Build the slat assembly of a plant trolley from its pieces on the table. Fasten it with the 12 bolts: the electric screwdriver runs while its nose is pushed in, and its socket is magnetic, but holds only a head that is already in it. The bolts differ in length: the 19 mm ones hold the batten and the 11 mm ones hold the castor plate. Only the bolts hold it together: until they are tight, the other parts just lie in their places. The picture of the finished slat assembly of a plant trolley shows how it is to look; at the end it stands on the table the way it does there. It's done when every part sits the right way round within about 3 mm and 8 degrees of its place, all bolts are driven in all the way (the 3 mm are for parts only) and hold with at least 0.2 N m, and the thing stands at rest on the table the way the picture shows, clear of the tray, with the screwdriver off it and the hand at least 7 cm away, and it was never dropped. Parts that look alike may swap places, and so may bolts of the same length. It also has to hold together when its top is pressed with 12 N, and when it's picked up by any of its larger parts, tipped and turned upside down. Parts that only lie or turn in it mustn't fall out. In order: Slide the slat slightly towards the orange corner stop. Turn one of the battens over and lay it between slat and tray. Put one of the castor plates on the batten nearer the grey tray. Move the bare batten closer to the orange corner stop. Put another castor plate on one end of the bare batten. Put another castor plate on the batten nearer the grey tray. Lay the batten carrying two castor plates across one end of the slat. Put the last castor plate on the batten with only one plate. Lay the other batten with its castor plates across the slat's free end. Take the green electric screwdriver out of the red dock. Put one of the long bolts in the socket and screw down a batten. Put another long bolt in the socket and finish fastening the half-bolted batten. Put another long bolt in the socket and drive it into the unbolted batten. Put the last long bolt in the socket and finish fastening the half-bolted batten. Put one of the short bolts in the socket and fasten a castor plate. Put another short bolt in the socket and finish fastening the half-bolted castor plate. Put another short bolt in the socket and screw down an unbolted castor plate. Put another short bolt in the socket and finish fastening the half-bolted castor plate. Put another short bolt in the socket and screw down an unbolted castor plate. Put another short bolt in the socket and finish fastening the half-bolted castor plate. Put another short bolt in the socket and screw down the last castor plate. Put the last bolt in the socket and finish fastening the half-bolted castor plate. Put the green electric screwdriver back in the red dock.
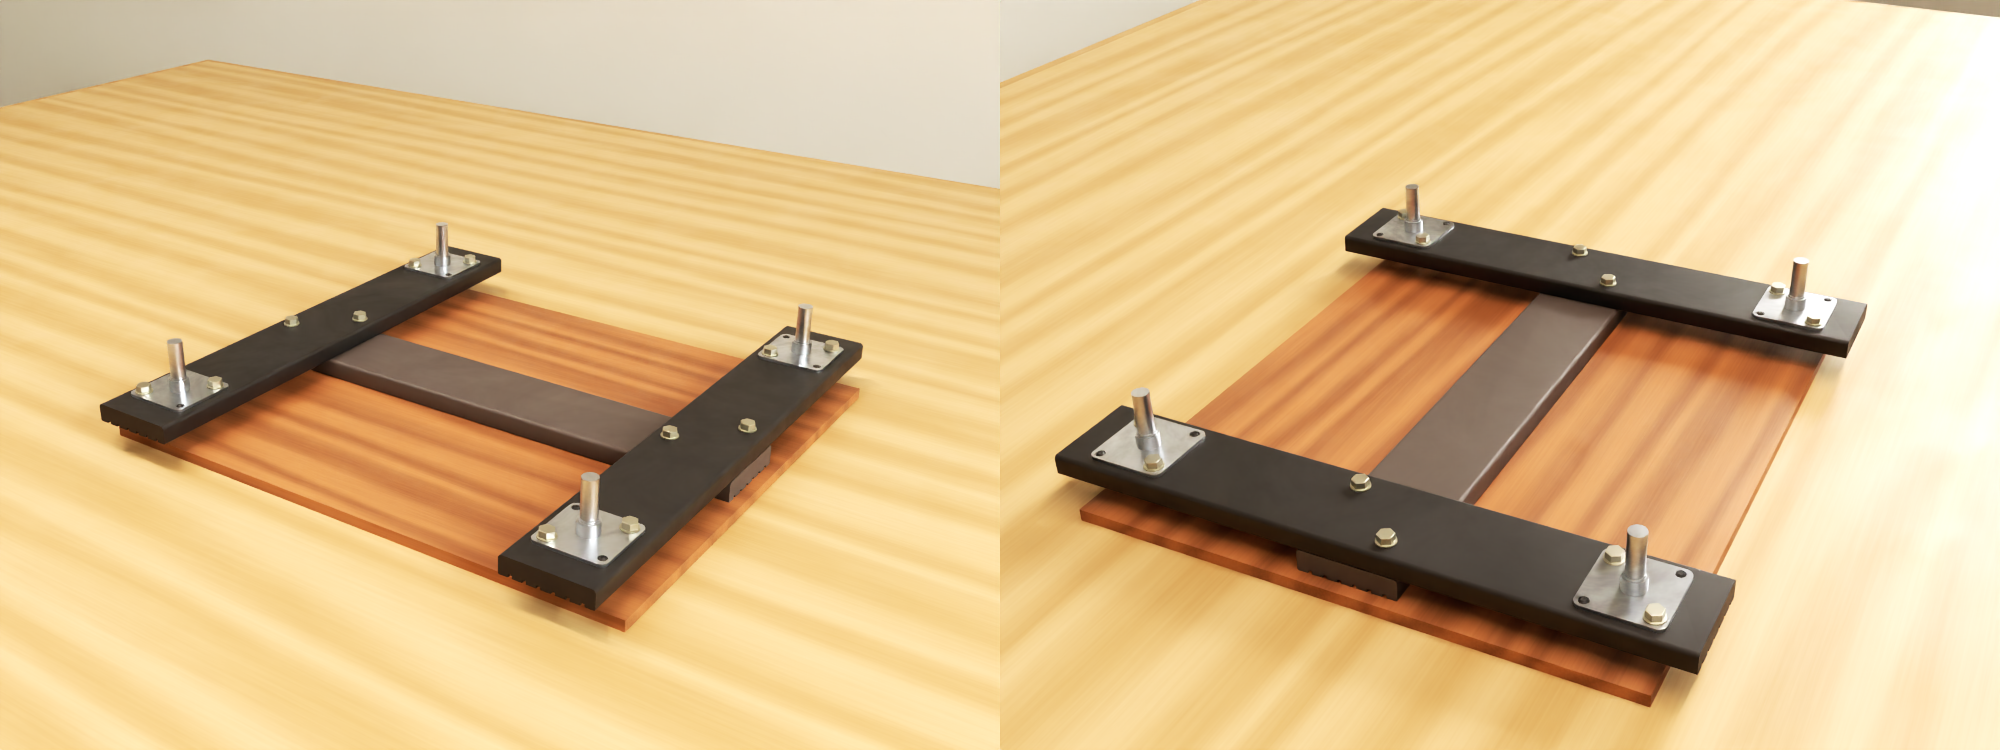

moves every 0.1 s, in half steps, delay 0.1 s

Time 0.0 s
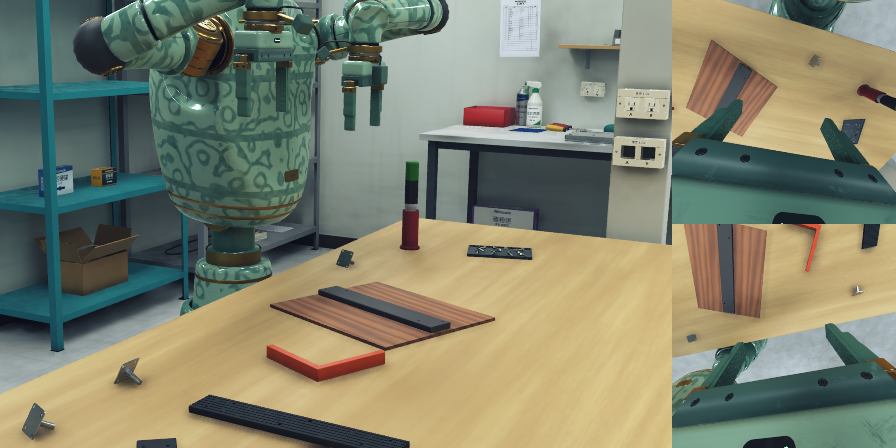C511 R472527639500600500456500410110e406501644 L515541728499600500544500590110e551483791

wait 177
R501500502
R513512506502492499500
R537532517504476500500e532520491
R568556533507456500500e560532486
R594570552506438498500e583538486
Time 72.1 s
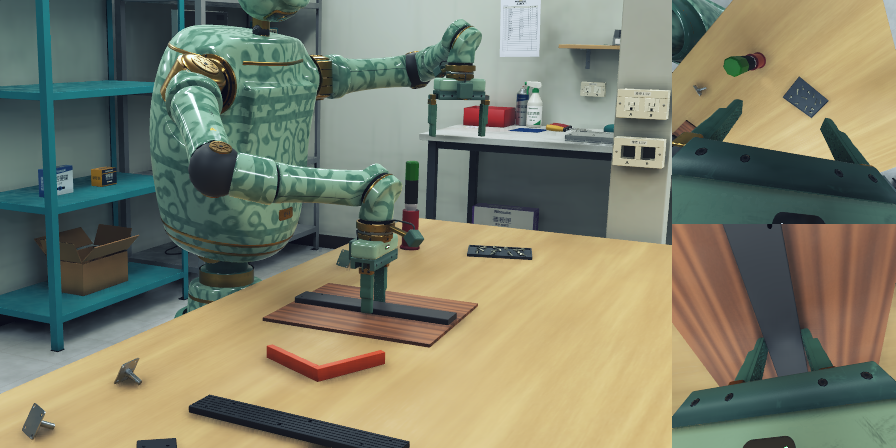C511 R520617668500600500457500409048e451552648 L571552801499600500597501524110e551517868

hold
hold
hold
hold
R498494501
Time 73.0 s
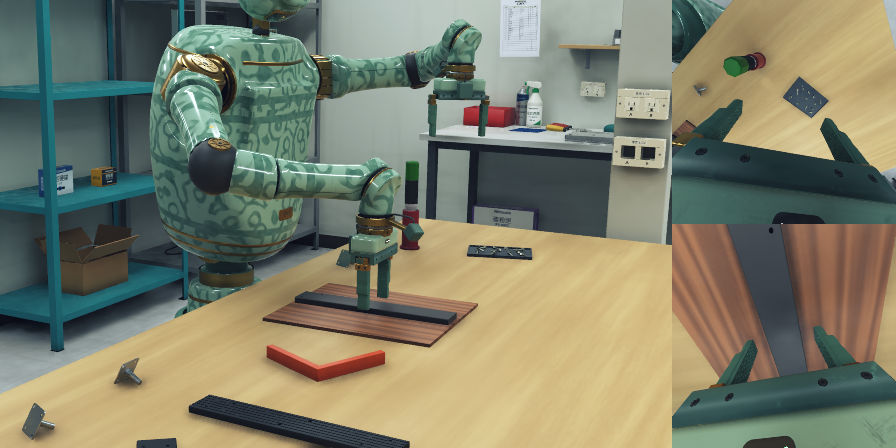C511 R520614668500600500457500410080e450550648 L571552801499600500597501524110e551517868

R501440478501502502500
R505444459
R510458437500502500500
R512474417498504501500
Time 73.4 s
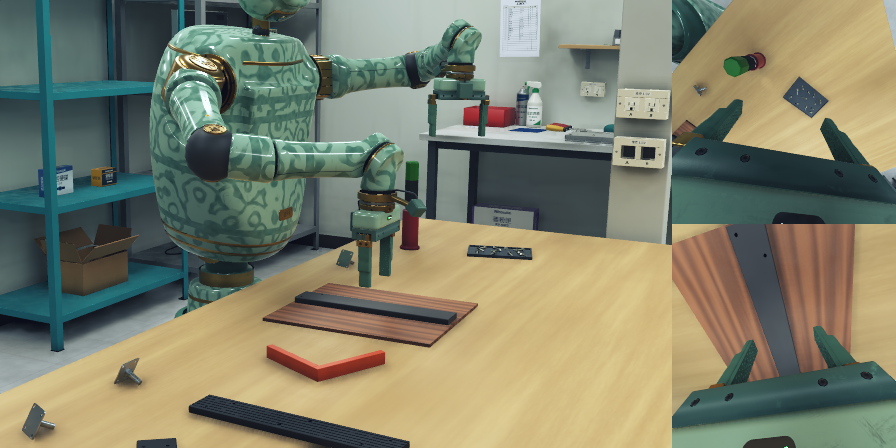C511 R520602662500600500457500410080e450544646 L571552801499600500597501524110e551517868

R511488405
R512496398500504500500
R511498397
R512498398499504498500
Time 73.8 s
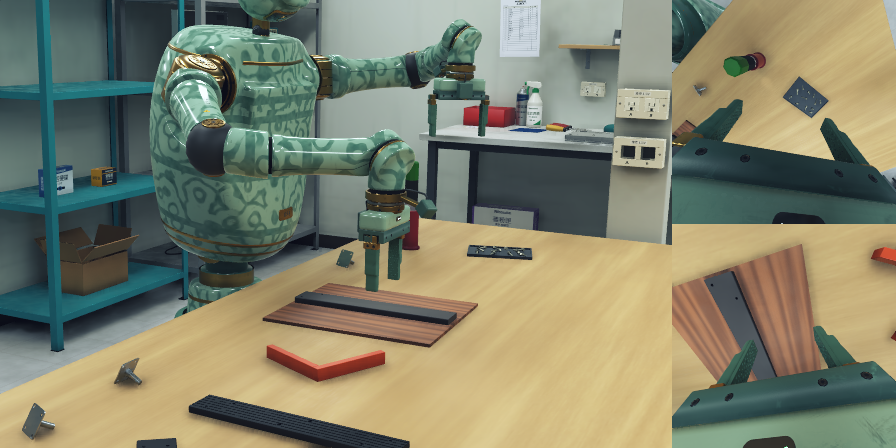C511 R523600645499600500455500411080e450542645 L571552801499600500597501524110e551517868

R511498405
R511500420497502499500
R506502442
R505502466
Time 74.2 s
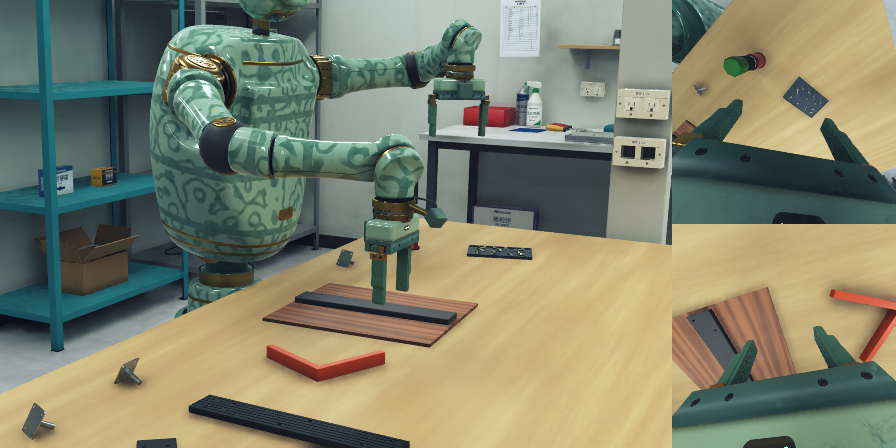C511 R525600624500600501453500412080e455541646 L571552801499600500597501524110e551517868

R501500487
hold
hold
hold
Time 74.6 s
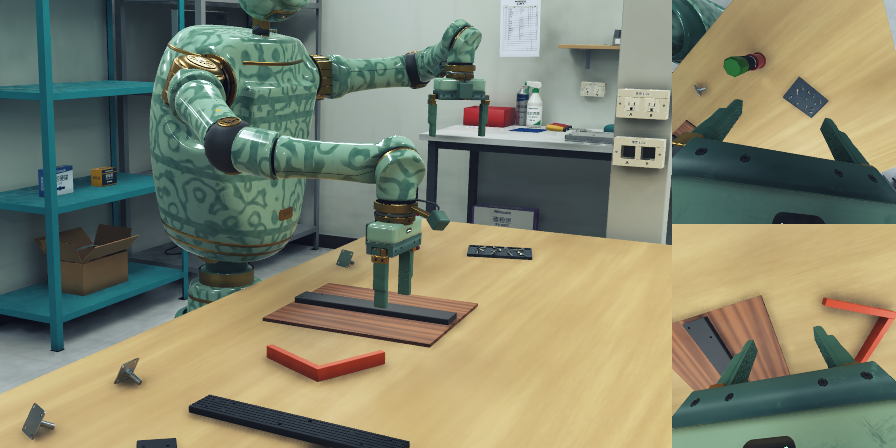C511 R525600621500600500453500412080e458541647 L571552801499600500597501524110e551517868

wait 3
B500496500
B500488500
B500479500
B500470500
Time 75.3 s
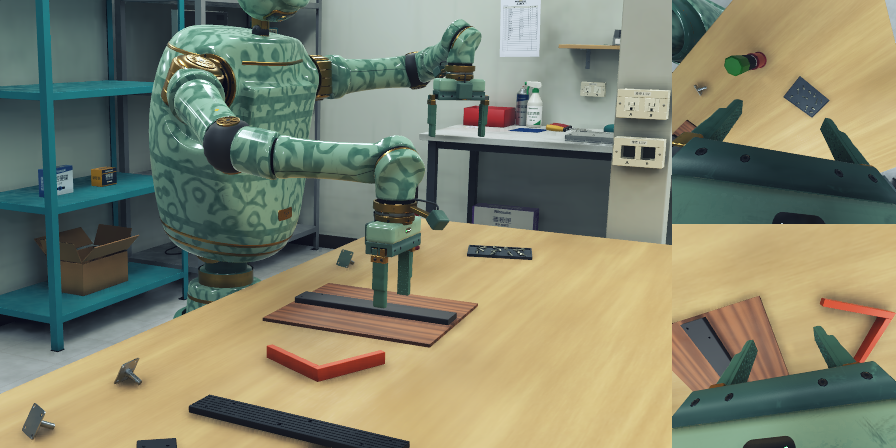C511 R525600620500600499453499412080e457541645 L571552799499600499597501524110e550517866

R498500497 B500462500
B500456500
B500450500
B500444500
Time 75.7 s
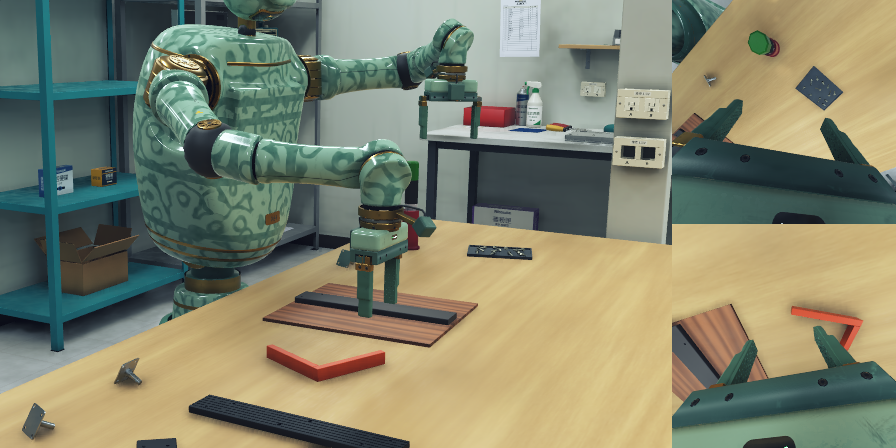C511 R519600608500600499453499412080e450541632 L565552788499600499597501524110e544517853

B499440500
B499438499
B500435499
B500436500
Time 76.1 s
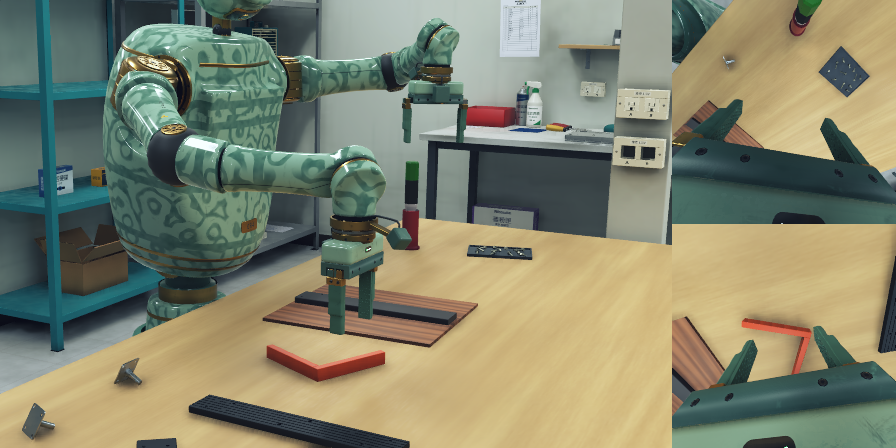C511 R507600584500600499452499412080e439541610 L553552764499600499597501524110e533517831

B500436500
B500439500
B500442500
B499447500
